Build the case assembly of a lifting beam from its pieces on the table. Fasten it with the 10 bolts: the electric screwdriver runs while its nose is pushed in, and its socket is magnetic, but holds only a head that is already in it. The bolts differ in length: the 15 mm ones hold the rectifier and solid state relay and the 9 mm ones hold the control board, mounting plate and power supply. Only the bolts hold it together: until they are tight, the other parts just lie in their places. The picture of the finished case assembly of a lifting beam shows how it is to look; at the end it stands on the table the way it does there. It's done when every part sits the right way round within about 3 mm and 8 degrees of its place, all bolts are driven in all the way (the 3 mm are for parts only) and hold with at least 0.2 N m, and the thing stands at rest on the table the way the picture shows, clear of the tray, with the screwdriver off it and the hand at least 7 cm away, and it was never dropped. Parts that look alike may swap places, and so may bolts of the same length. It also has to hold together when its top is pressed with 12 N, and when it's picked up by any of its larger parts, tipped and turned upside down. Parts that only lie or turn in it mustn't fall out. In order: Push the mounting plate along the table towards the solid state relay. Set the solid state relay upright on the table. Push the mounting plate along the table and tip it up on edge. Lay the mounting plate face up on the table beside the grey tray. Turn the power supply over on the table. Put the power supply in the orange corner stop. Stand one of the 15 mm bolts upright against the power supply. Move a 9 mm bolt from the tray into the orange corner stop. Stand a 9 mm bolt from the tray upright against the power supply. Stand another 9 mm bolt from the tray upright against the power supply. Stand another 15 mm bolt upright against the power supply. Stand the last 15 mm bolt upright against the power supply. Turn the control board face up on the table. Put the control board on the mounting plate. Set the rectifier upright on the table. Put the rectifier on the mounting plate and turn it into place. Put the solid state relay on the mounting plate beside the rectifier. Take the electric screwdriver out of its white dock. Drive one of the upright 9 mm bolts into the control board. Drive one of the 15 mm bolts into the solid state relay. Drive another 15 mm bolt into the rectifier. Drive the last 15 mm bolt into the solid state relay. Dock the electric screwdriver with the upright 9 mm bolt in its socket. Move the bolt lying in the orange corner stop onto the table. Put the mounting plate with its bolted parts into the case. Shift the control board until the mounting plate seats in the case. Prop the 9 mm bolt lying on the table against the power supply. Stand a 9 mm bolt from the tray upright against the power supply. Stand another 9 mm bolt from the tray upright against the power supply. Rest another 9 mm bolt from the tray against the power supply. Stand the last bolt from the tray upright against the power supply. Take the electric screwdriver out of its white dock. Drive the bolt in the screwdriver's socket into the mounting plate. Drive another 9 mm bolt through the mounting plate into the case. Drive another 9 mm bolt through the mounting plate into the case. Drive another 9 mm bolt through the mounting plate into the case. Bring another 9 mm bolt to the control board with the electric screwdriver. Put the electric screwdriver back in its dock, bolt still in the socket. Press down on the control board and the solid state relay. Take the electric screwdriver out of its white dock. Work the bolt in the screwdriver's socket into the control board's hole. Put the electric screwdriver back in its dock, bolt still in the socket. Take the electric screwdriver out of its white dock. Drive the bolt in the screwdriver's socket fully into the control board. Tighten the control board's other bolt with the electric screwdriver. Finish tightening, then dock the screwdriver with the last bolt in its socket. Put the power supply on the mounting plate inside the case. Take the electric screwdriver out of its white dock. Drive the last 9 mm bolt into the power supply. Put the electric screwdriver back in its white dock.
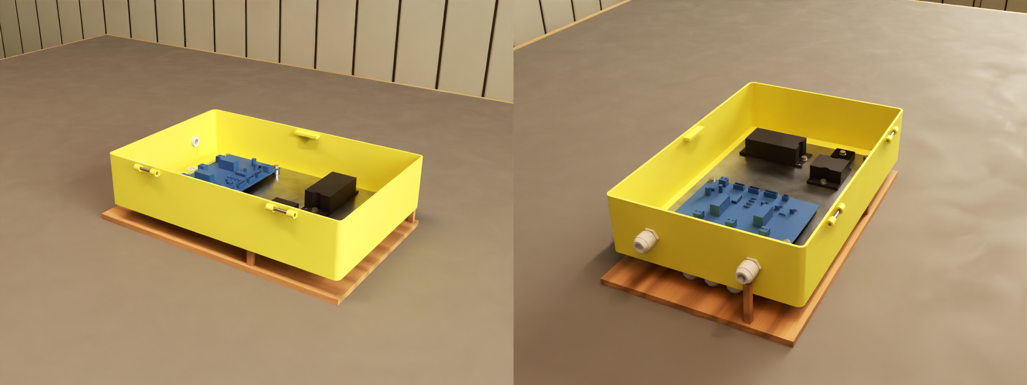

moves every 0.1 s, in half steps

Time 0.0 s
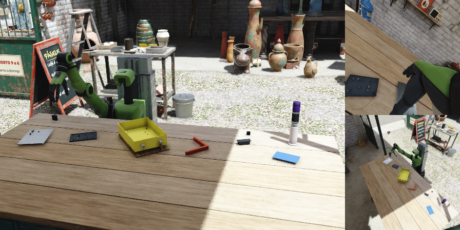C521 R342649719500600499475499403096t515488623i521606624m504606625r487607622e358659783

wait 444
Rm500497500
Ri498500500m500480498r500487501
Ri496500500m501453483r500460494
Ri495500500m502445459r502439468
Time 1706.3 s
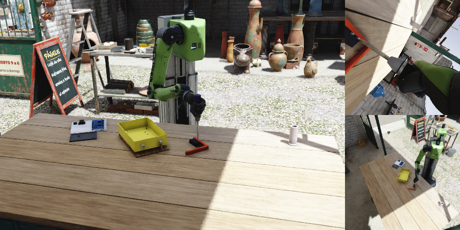C521 R525655658481513403597515482000t537565601i520535572m506534571r491530567e470660766

hold
Rm499511485
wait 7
Rt497506497
hold
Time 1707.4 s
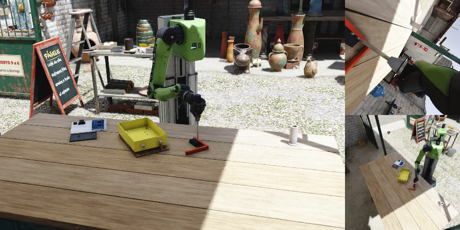C521 R525655658481513403597515482000t537565602i520535572m505534571r491530567e470660766

hold
hold
hold
Rm500511485
hold
Ri501509484
hold
hold
hold
hold
Rt497506496i502508484
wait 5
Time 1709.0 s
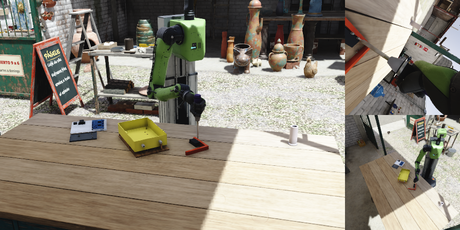C521 R525655658481513403597515482000t536565601i519535572m505534571r491530567e470660766

hold
hold
Ri503508484
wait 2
Rm501511485
R500494504
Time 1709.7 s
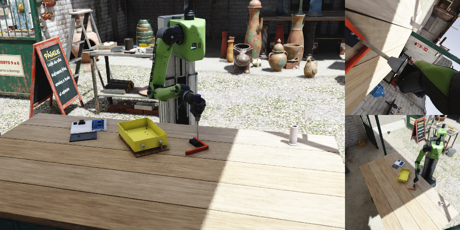C521 R525655658481513403597515482000t536565601i520535572m506534571r491530567e470660766

R500484504
R500470504502502499500
R500458504t498506497
R499442503502504499500m500511485
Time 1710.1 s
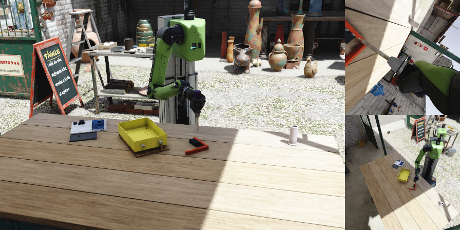C521 R524648658479513403597515481000t537565602i520535572m506534571r491530567e470660764

R499426503503506501500
R499416503503506501500
R499418503502506499500
R498428501502506499500m499511485
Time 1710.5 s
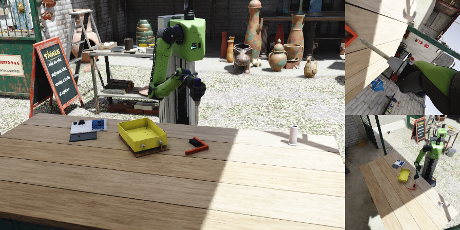C521 R523632658475513404596515477000t537565602i520535572m506534571r491530567e472658756

R498440501502506499500
R499458503i502509484
R501480502
R501494502500500500500
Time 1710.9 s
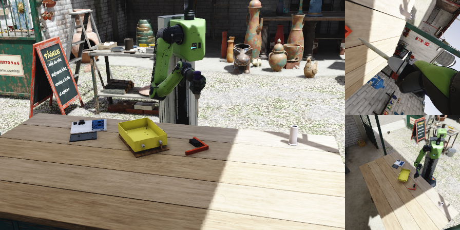C521 R523625658473513405596515475000t537565602i520535572m505534571r491530567e475656751

hold
hold
hold
B500500498
R495500503 B500500491
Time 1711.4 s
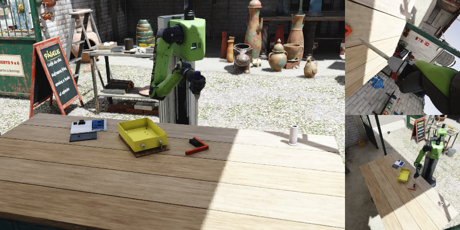C521 R523625658473513405596515475000t537565602i520535572m505534571r491530567e474656751

R480498500502504499500 B500500481
R461498503502506499500 B500500470
R451498503502506499500 B500500460
R448500507504508498500 B500500451
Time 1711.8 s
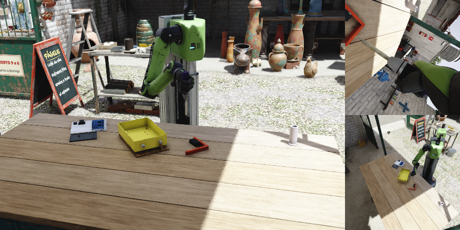C521 R503625658462513408592515464000t537565602i520535572m505534571r491530567e459653754

R452498507504508500500m500511485 B500500443
R456496510504508500500 B500500436
R460496510504506500500 B500500429
R464496513504506498500 B500500424
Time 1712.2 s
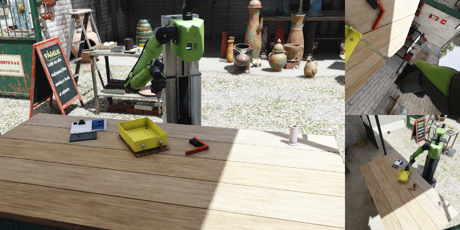C521 R465624666442515420581516444000t537565602i520535572m505534571r491530567e435645768

R471498514504504498500 B500500419
R477498513504504498500 B500500417
R485500511t497506496 B500500415
R491500509502502499500 B500500415
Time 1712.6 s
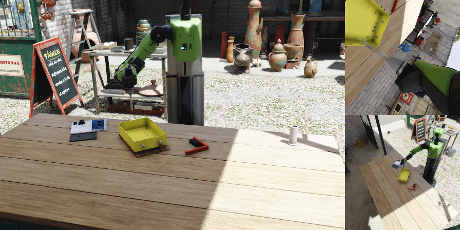C521 R425624686423516438564516425000t537565602i520535572m505534571r491530567e416639792

B500500416
R504500503 B500500419
R510502498 B500500422
R514502493502498499500 B500500427
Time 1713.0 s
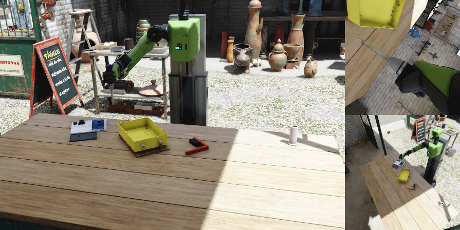C521 R396624712411516458544516412000t537566601i520535572m505534571r491530567e412639817

R516504488500496500500t497506497 B500500433
R521502483500496500500 B500500440
R525504477500494500500 B500500448
R528504469500494500500i501509484 B500500457
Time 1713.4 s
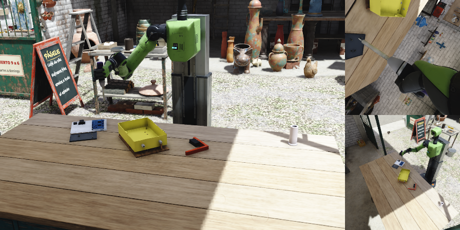C521 R381624732405515472530516406000t537565602i520535572m505534571r491530567e418644831

R529504464500492500500 B500500466
R532502460497492499500 B500500476
R535502457499492498500 B500500486
R536502454500492500500
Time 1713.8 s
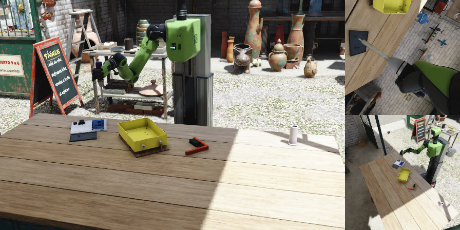C521 R380625734404514474528515405000t536566602i519535572m505534571r491530567e428652828

R533502458500492500500i502508484
R527502467499494498500t497505497
R517502481499496498500
hold
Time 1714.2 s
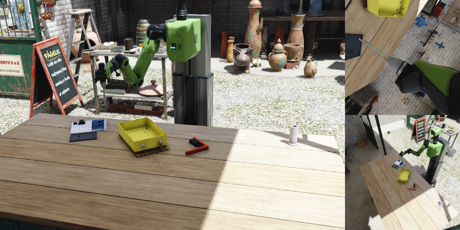C521 R384625728405513470531515406000t536566602i519535572m505534571r491530567e435656820

R507500497
R506500499
Ri503509485m501511485
hold
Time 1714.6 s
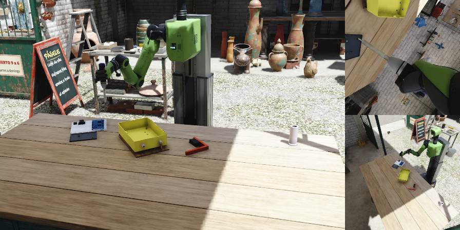C521 R385625727406513470532515406000t536565602i520535572m506534571r491530567e435656819

R503500501
R500498500m500511485r498513485
R502498499
hold
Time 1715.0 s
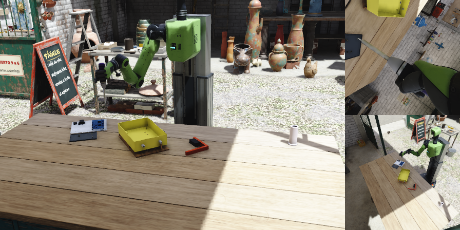C521 R384625727405513470532515406000t536565602i520535572m506534571r491530567e435656819

R493500499502502499500
R471502496504504498500
R446506494504508498500r499513485
R427510495506510499500
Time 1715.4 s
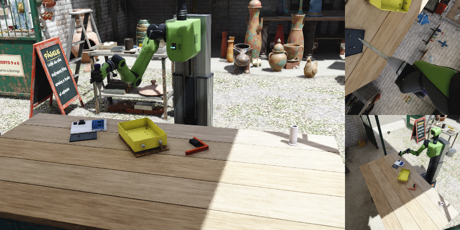C521 R376626727404513475527516405000t536565602i520535572m506534571r491530567e431654819

R412516502506512499500
R406520511506514499500
R403524519506514499500t498505498m499511485
R406528525504514500500
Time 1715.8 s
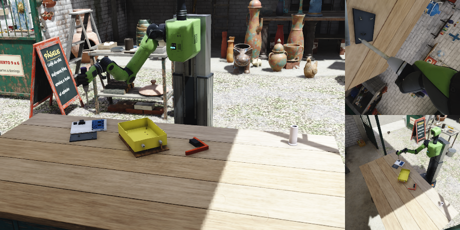C521 R356630729402513485517521404000t537565602i520535572m505534571r491530567e422648820

R411534531504512500500r499513484
R415540536504510500500
R427546537504508500500
R438554534t497505496m500511485
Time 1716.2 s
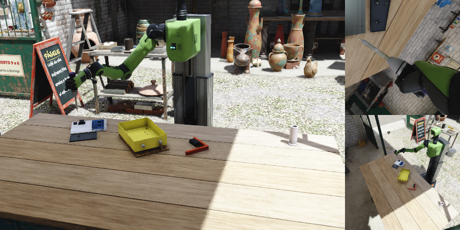C521 R338639737401513492510523403000t537565603i520535572m505534571r491530567e416643825

R456556528504502498500
R472554520502498499500
R487548510
R496540506501496497500i502508484
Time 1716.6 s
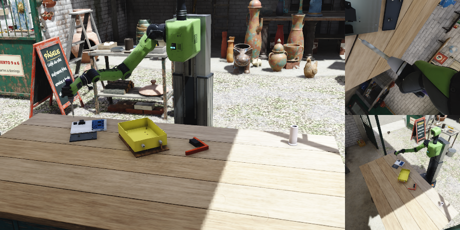C521 R332649740401512492511524404000t537565601i520535572m505534571r491530567e415642828

R503530501
R504524500501496497500
R506516499
hold
